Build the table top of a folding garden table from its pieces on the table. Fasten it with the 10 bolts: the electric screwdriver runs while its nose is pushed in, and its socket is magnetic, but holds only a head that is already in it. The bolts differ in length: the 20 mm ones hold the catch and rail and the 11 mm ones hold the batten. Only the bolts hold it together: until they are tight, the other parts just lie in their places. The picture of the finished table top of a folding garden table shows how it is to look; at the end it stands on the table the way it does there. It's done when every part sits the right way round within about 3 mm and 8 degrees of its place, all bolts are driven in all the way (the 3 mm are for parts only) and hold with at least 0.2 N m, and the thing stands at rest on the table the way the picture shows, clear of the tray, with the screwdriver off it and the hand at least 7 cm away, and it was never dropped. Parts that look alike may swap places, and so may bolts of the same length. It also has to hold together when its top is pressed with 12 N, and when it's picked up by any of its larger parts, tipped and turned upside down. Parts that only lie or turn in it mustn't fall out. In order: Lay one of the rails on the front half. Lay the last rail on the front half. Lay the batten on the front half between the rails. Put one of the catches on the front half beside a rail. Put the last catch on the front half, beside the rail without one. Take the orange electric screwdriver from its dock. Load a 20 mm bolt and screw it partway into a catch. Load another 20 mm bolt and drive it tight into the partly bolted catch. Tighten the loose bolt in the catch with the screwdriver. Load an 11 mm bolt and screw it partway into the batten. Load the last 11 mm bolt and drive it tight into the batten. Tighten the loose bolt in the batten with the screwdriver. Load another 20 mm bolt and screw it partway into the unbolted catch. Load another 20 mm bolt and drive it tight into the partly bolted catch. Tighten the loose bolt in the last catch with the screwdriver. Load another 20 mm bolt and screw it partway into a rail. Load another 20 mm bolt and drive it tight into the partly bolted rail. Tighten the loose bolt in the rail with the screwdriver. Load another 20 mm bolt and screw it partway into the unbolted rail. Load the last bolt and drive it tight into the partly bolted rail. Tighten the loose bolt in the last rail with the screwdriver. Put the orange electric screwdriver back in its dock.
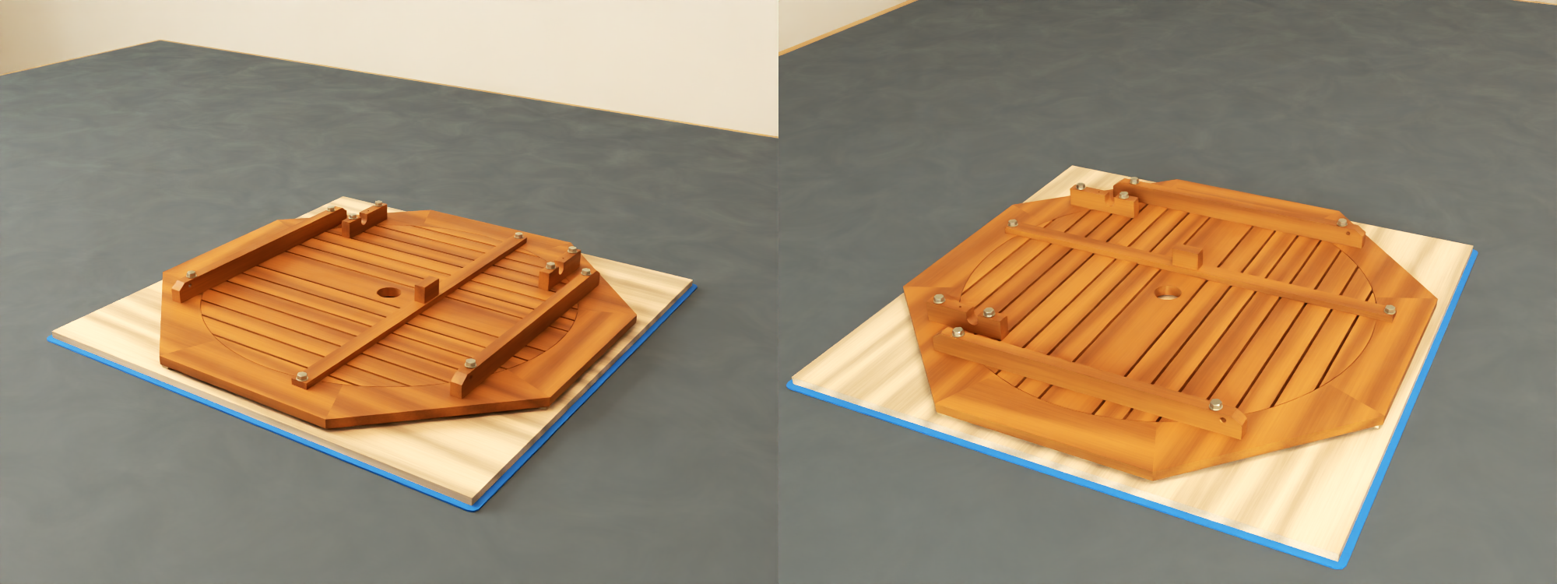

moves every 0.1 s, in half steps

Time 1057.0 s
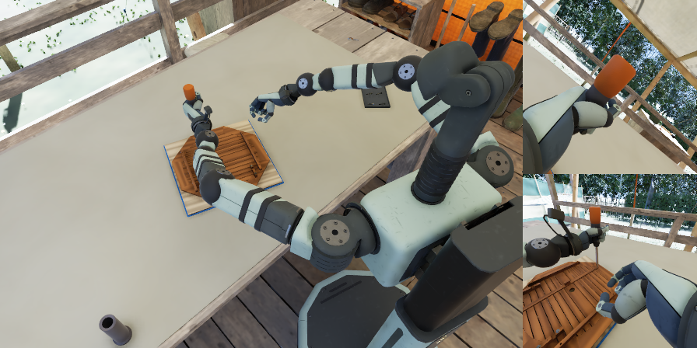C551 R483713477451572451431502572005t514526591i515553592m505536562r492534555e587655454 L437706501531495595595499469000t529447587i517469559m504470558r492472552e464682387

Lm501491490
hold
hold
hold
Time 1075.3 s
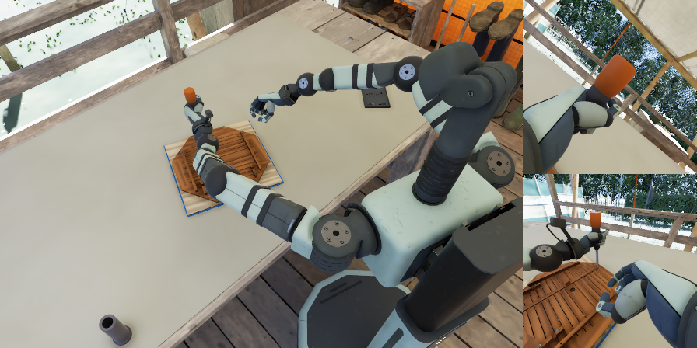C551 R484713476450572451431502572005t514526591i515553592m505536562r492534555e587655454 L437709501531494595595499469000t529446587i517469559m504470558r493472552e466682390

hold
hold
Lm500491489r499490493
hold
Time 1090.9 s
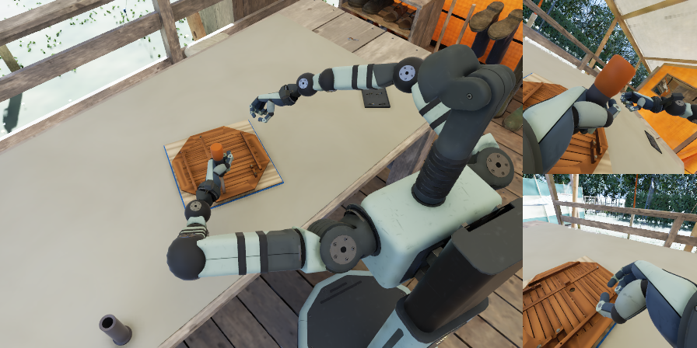C551 R484713476450572451431502572005t514526591i515553592m505536562r492534555e587656454 L469709434585496553553500415000t529447587i517469558m505470557r492472553e454671337

Lm499490491
hold
Le496508514
hold
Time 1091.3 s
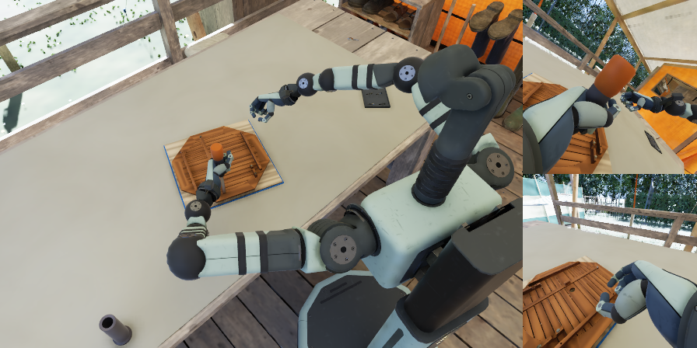C551 R484713476450572451431502572005t514526591i515553592m505536562r492534555e587656454 L469709434585496553553500415000t529446587i517469559m504470557r492472552e454671337

hold
hold
hold
hold
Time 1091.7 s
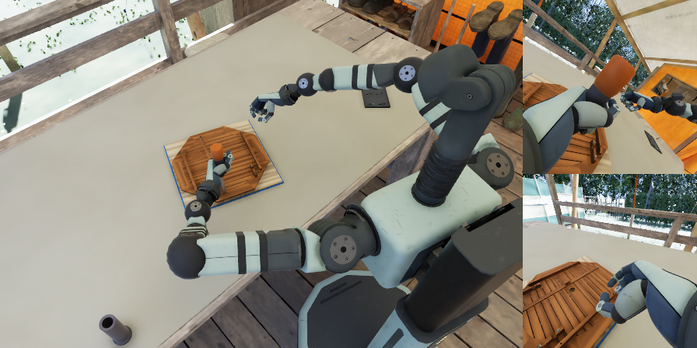C551 R484713477450572451431502572005t514526591i515553592m505536562r492534555e587656454 L469709434585496553553500415000t529446587i517469559m504470557r492472552e454671338

L502504498
L502498498500500500500
L502492498
L502488498m500490492
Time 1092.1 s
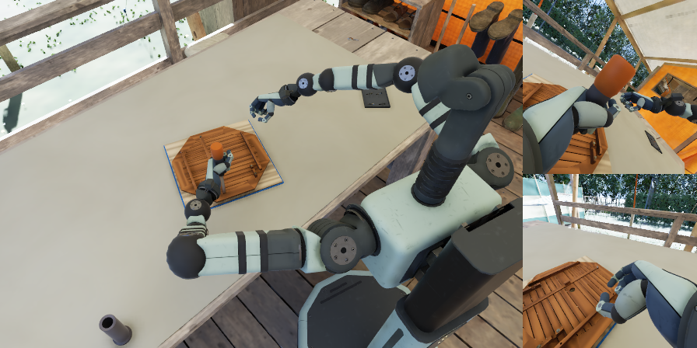C551 R484713477450572451431502572005t514526591i515553592m505536562r492534555e587656454 L469708434585497553553500415000t529446587i517469559m504470557r492472553e454670337

L502480496
L502464498
L502458498
L504466497i501493487
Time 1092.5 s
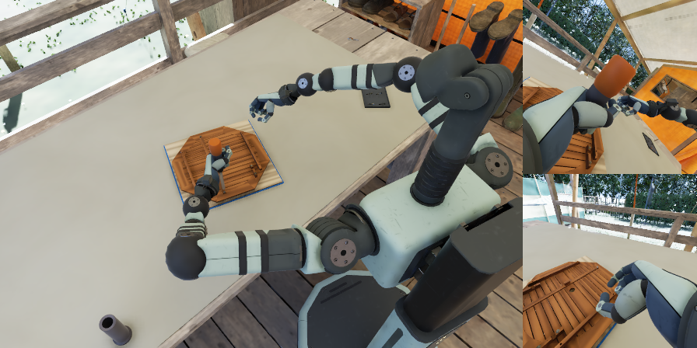C551 R483713477450572451431502572005t514526591i515553592m505536562r492534555e587656454 L469703434585496553553500415000t529446587i517469559m504470557r492472553e455667335

L502478496m501490491
hold
hold
Lm500490492
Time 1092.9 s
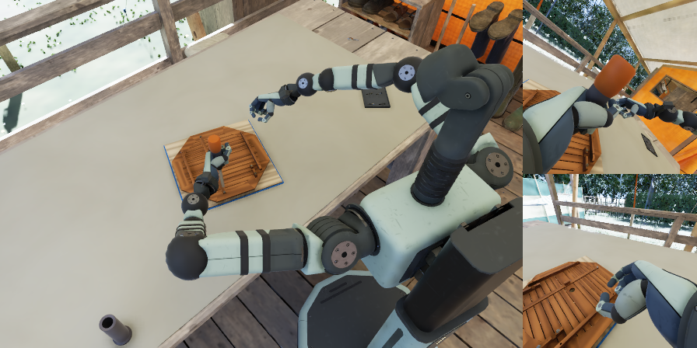C551 R483713477451572451431502572005t514526591i515553592m505536562r492534555e587656454 L468700434585495553553500415000t529446587i516469559m505470557r492472553e456665335

L504496499
hold
hold
hold
hold
hold
Lm500491490
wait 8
Lm500491489
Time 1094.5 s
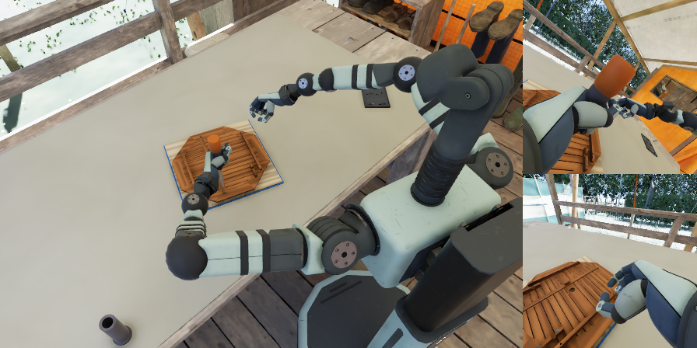C551 R483713477451572451431502572005t514526591i515553592m505536562r492534555e587656454 L469700434585495553553500415000t529447587i516469558m505470558r492472552e456665335

hold
hold
hold
hold
hold
Li502493488
hold
hold
hold
hold
hold
Lr500490492
hold
hold
hold
hold
Li501492488
Lr499490492
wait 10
Lr499490492
hold
hold
hold
hold
hold
hold
hold
hold
hold
Lm501491489
hold
Li501492489
Lm500491489
hold
hold
hold
hold
hold
hold
hold
hold
hold
Lm500491489
hold
hold
hold
Lr499490493
hold
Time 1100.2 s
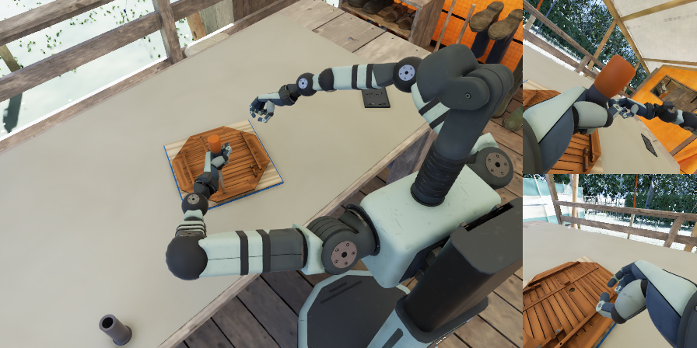C551 R483713477451572451431502572005t514526591i515553592m505536562r492534555e587656454 L469700434585495553553500415000t529447587i516469559m505470558r492472552e456665335

hold
hold
Li502493488r499490492
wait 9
Li501493488
hold
hold
hold
hold
hold
hold
B500500508
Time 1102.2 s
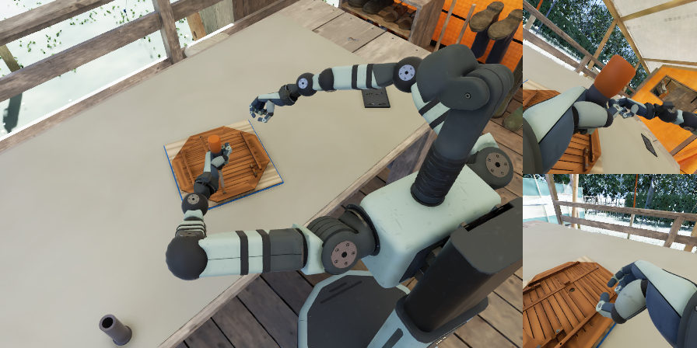C551 R483713477451572451431502572005t514526591i515553592m505536562r492534555e587656454 L469700434585495553553500415000t529447587i517469559m505470558r492472553e456665335

B500500523
B500500541
Lm499491489 B500500554
B500500560
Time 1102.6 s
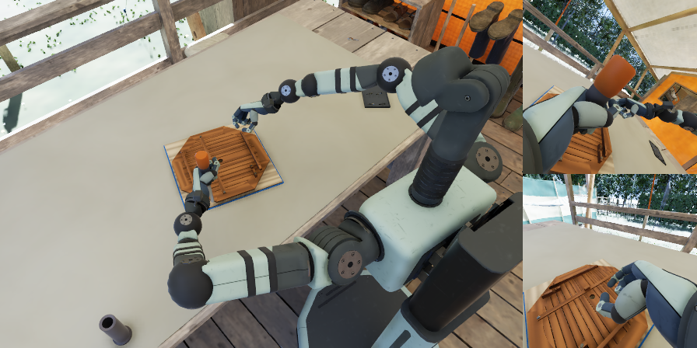C551 R468713462457572445422502563005t514526591i515553592m505536562r492534555e577656454 L459700418577495564564500423000t529447587i517469558m504470558r492472553e459665321

B500500558
Lm500491489 B500500549
B500500534
Lr500490491 B500500516
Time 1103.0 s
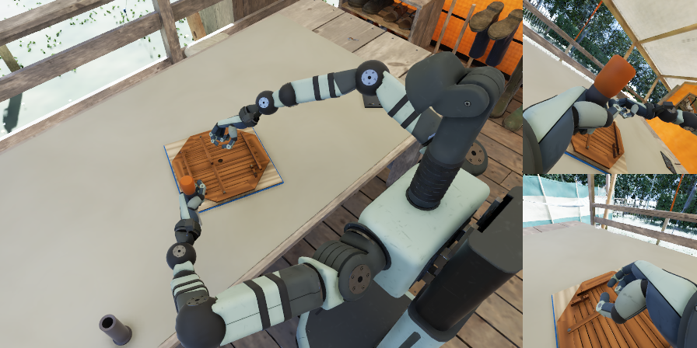C551 R455713447465572440415502552005t514526591i515553592m505536562r492534555e562656452 L452700401568495573573500432000t529447587i517469558m504470558r492472552e465665303

hold
Lm501491489
Lr499490492
hold
